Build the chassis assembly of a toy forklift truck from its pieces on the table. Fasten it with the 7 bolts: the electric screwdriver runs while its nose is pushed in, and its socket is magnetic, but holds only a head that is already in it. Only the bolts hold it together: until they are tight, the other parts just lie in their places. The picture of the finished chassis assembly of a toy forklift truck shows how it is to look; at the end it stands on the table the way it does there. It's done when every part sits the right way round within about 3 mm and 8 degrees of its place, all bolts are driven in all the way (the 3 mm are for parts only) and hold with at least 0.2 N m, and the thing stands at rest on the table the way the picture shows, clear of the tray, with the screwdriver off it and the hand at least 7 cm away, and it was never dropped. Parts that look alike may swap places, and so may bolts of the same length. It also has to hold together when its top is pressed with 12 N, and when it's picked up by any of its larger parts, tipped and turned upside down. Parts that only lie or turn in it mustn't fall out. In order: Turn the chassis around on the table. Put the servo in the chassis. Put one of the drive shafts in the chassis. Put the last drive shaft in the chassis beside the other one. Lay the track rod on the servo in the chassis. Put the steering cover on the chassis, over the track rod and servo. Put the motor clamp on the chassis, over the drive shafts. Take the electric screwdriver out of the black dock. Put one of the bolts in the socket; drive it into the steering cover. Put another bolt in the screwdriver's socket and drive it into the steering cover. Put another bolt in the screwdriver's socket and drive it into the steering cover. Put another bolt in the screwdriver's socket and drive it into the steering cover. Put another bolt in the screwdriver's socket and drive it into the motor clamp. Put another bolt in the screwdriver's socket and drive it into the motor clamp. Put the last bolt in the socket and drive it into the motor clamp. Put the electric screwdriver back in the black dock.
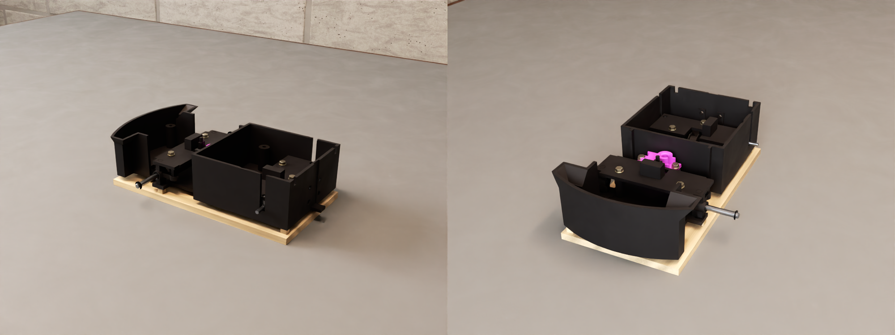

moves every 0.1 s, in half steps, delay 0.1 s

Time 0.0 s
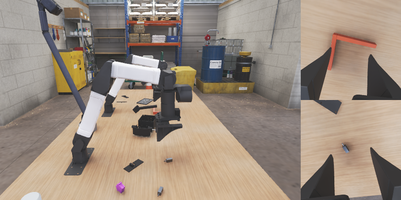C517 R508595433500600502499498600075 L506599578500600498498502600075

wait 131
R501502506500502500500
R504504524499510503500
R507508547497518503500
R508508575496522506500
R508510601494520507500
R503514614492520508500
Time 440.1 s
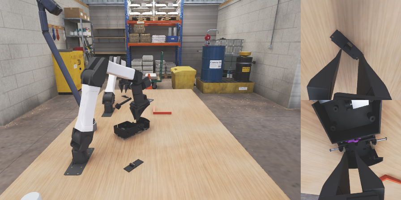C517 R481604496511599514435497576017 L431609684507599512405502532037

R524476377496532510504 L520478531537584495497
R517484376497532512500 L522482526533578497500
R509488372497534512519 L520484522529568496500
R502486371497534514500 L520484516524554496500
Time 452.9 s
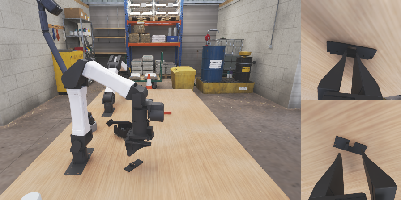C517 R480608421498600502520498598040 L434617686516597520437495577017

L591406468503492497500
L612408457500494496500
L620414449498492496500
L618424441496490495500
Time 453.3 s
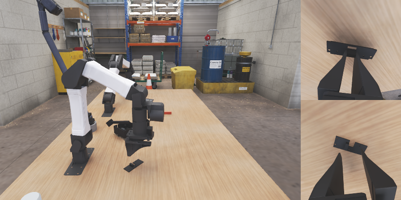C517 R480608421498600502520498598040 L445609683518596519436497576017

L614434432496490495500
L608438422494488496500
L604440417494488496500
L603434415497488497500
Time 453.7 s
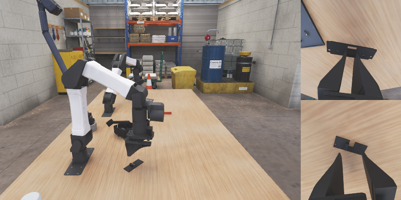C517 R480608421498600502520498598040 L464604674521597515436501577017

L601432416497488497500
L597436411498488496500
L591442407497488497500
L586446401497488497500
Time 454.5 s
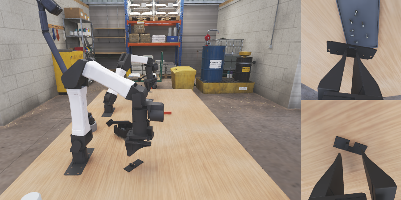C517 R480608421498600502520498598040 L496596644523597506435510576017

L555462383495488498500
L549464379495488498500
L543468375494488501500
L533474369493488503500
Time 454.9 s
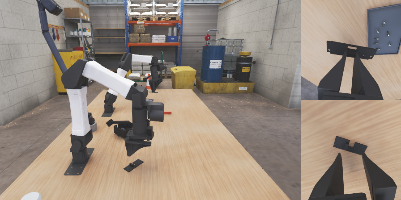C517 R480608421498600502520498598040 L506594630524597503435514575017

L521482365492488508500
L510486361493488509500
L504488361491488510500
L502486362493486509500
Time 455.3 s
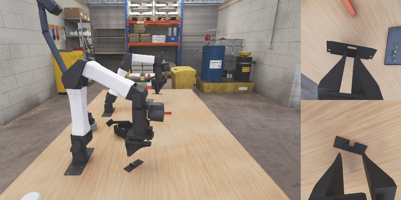C517 R480608421498600502520498598040 L513593610523597499435517574017

L504484366494486507500
L497482364496486506500
L491480365496488506500
L482478366495488504500
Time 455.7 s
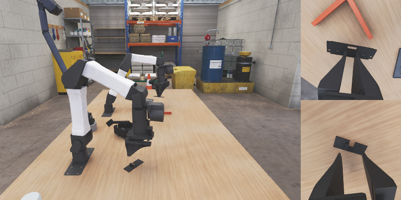C517 R480608421498600502520498598040 L516594588519598494434517573017

L479478368497486503500
L477478369496486502500
L479480370497486499500
L479482370497486497500
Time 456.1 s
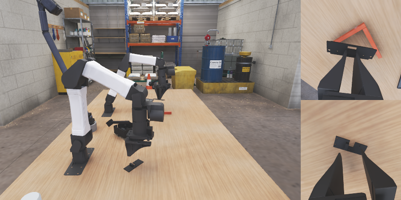C517 R480608421498600502520498598040 L515593567517598491433518572017

L474484372497486497500
L468488374497486497500
L463490377495486498500
L458490376
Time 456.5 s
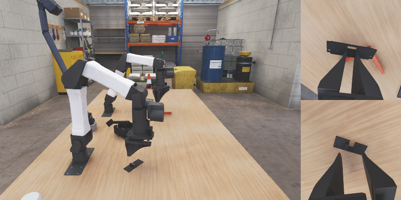C517 R480608421498600502520498598040 L510592546514598489432518571017

L454490376494486496500
L449488380494488496500
L445490386494486496500
L441494392494486496500
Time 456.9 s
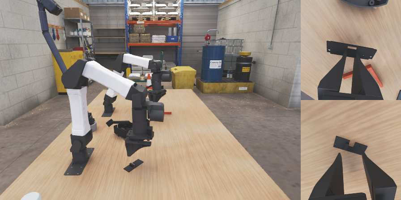C517 R480608421498600502520498598040 L502594527511598487431518570017

L435502397494488496500
L426510403494490496500
L421518412497494497500
L428516428497496497500
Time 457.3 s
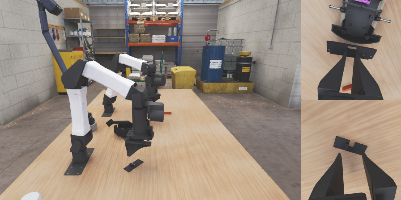C517 R480608421498600502520498598040 L488597509508599485430516569017

L445510447498496496500
L471498467
L490490482496494491500
hold
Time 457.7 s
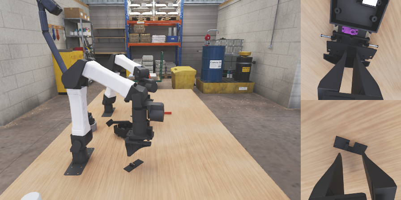C517 R480608421498600502520498598040 L478600501504599486431513571017

hold
hold
hold
hold
hold
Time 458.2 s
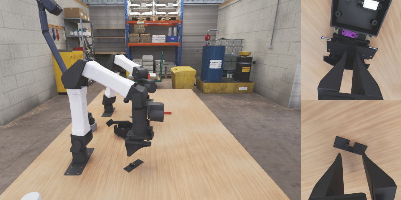C517 R479608421498600502520498598040 L478601500505599486430513570017

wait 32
L506488499
L505510496497502497500
L503538492496504502500
L501548491497506503500
L499550494500506504500
L498544494
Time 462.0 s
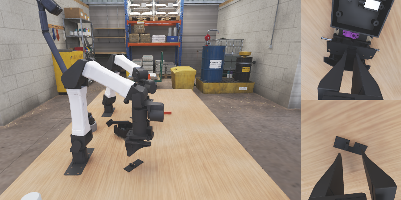C517 R479608421498600502520498598040 L478602500505599485430514570017

hold
hold
hold
hold
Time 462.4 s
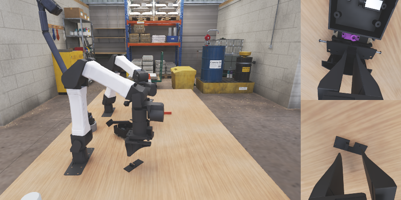C517 R479608421498600502520498598040 L478605500505599485430514571017

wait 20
L497520499502502504500
L499520498503500503500
L500522500504500505500
L501524502
L502528504507500506500
L502530504508500503500
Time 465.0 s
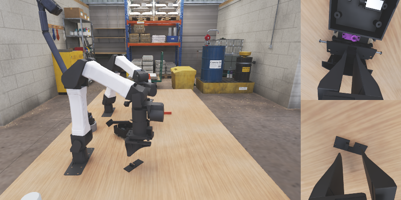C517 R479608421498600502520498598040 L478606500504599486430513571017

L502528504508500503500
hold
hold
hold
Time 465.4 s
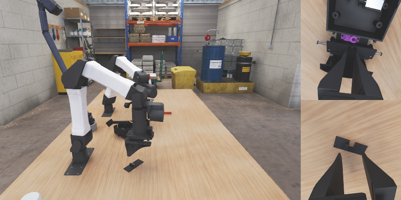C517 R479608421498600502520498598040 L478608500503599487430511571017

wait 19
L505512502504498500500
L507502501503498497500
L509496501502496495500
L510496502
L512496503502494495500
L512496503504494494500
L510498504502494495500
L504496500500498496500
L502496499499500498500
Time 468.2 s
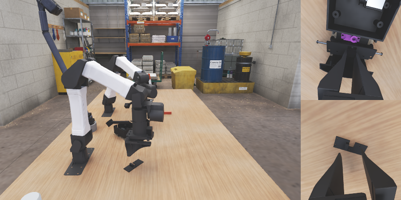C517 R479608421498600502520498598040 L479608500504599488430511570017

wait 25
L502500499
L501512502503500501500
L500524504504500505500
L501530506507500506500
L502534506
L504530494502500506500
L506520482495500504500
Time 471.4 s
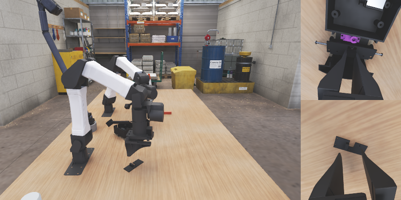C517 R479608421498600502520498598040 L479610501502599489429510570017

L506514478493500503500
L506514473491500504500
L505514472489500505500
L505514470487500505500
hold
L504514472
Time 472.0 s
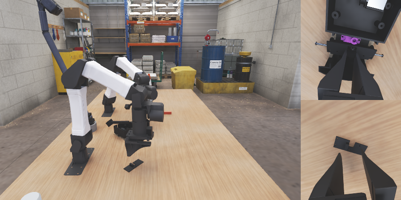C517 R479608421498600502520498598040 L479610500502599488429510570017

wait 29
L504510474492500501500
L502504480497498497500
L502504484504498494500
L502512488509496492500
L501516491513496490500
L502518495517496489500
L503518497517494489500
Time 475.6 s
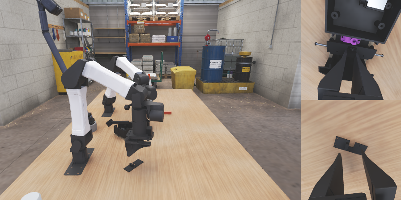C517 R479608421498600502520498598040 L478610500505599491430510571017

L502516499519494490500
L503516501519494490500
L503516503519496490500
L503518503519496490500
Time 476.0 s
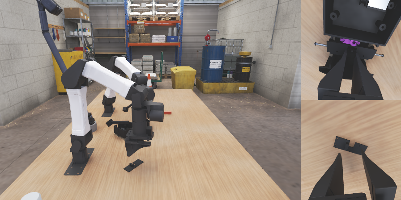C517 R479608421498600502520498598040 L478610499509600496430509571017

L501518502
L500520500515498494500
hold
L500520500512498497500
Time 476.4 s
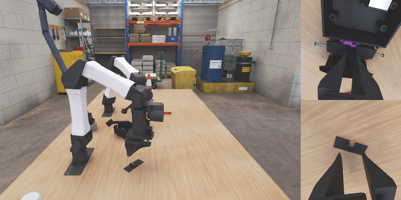C517 R479608421498600502520498598040 L478611499514599502430509571017

hold
hold
hold
L501518502507498501500
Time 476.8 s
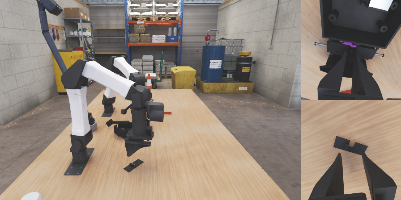C517 R479608421498600502520498598040 L478611499515599503430508571017

hold
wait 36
L502514499504498500514
L502502499502500499512
L503494497499500498500
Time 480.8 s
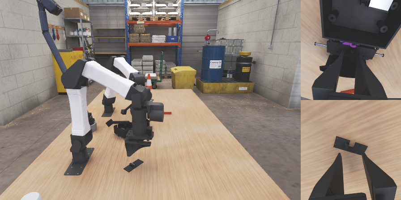C517 R479608421498600502520498598040 L478611499515599503430509571030

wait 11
L500494500
L494478502500500500500
L484456504
L487434501497498499500
L494414492494498496500
L500414485491498493500
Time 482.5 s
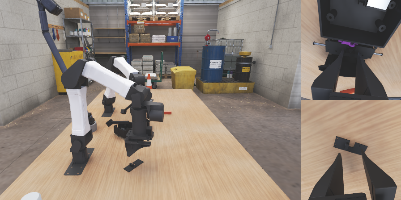C517 R479608421498600503520498598040 L477610500514599504430507571029

L499428487
hold
hold
hold
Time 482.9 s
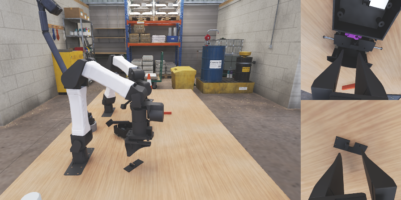C517 R479608421498600503520498598040 L478602498516599502430511571029

hold
hold
hold
hold
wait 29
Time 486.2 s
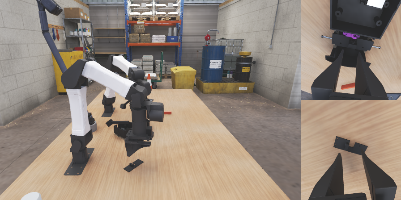C517 R479608421498600503520498598040 L477602498516599502430510571029

hold
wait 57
R508496503504500494496
R503498507507512501500 L497476512496508502500
R499498513510532513496 L498476536500520504500
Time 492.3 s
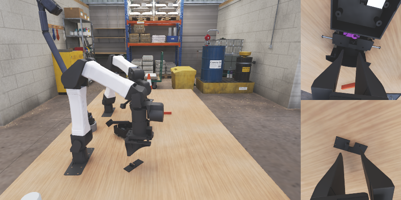C517 R479608421498600503520498598036 L477602498516599502430510571029

R502502510515554524500 L511470563500528504500
R507506501517570534496 L528460590498532505500
R514512492518578538500 L544454609496532502500
R517514484516576539496 L549454616494534496503
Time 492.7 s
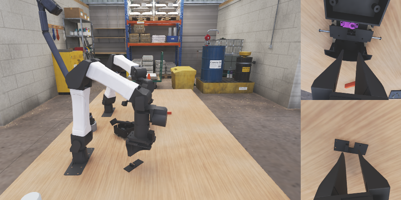C517 R481609420489599509543497590028 L483599508516599501437509577029

R517512484517566534500 L545460616493538494500
R517510489514554529496 L536468615495540493508
R509504496511538521500 L535472613494542492500
L535472613495542489500
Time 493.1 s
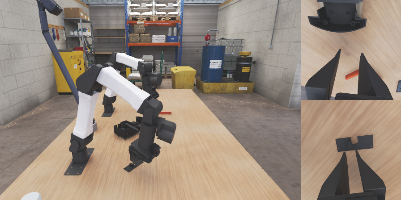C517 R484612416480596518565500576020 L491595526517599500446510583040

R499496509 L530474616495542487500
L525474620496542486500
R501496506 L517476623498544486500
L511478628502544484500
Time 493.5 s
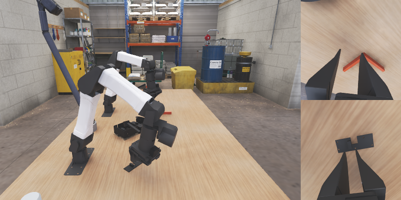C517 R483612417478596519568501573020 L495593543519598498455511589040

L505482628504544483500
L497484627506544482500
L494484629507544482500
L490486630509544481500
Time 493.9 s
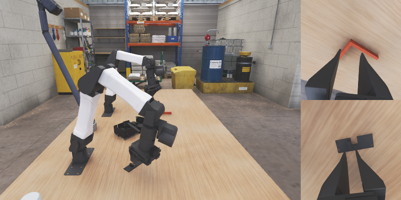C517 R483612417478596519568501573020 L496592564523597498468509594040

L484492631509538481500
L479498624509532481500
L476502602508526483500
L480504576507520486500
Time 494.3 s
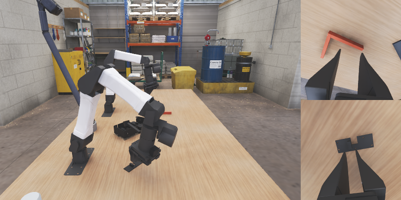C517 R483612417478596519568501573020 L492592587528596501480505598040

L490500543
L499498522
hold
L506494499
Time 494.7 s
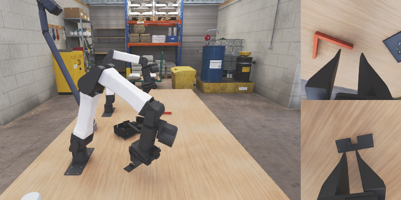C517 R483612417478596519568501573020 L490593592530596502484503599040

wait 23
R502502504
R506514499502504499500
R507530497498502494500
R503546501497502497500
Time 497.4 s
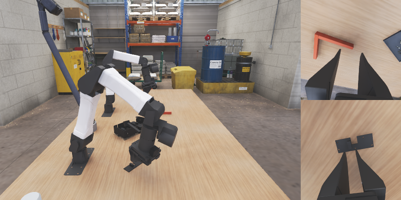C517 R483612417478596519568501573020 L490593593530595502486503599040

R495558509498502501500
R490556513
R492550512500502504500
R495542509
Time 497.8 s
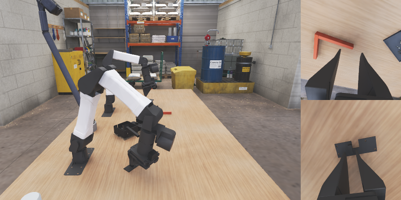C517 R482617418478596519568501573020 L490593593530595502486503599040

R499534507
hold
R501522506
hold
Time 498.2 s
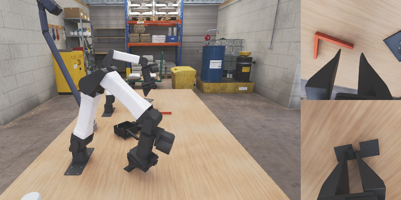C517 R481620418478596519568501573020 L490593593530595502486503599040

hold
hold
hold
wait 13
R500512504499500503497
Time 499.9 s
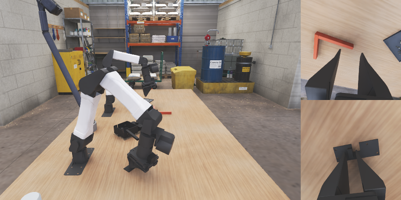C517 R481620418478596519568501573020 L490593593530595502486503599040

R503504501500500500500
R504498498499500498497
hold
R504498498499500498497
